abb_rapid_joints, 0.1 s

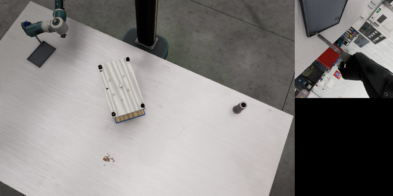R joints 12 49 -31 106 -32 -99 -1, 456 -471 145, -25 -96 -10, 96 -24 -14, 0, tips 35 64 102, 20 39 67, 5 37 67, -9 33 61, -22 32 59. Torso joints 692. Base. Camera 885 477 1310, -28 -13 -95, -44 90 1
MoveAbsJ [12.4,49.1,-30.6,106.0,-32.3,-99.3,-0.7], vmax, fine, tool0;
g_MoveTo 0.0;
Set_thumb [34.9,64.5,102.0];
Set_index [20.1,38.6,66.5];
Set_middle [5.4,37.1,66.6];
Set_ring [-9.4,33.3,61.4];
Set_little [-22.0,32.0,59.2];
Set_torso [691.9];
Set_base [0.0,0.0,0.0];

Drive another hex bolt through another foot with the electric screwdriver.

MoveAbsJ [12.2,48.8,-30.6,105.6,-32.4,-98.9,-0.2], vmax, fine, tool0;
Set_thumb [34.5,65.4,101.4];
Set_index [20.2,44.5,56.5];
Set_middle [5.4,45.0,61.4];
Set_ring [-11.0,43.3,58.4];
Set_little [-21.2,39.9,47.9];
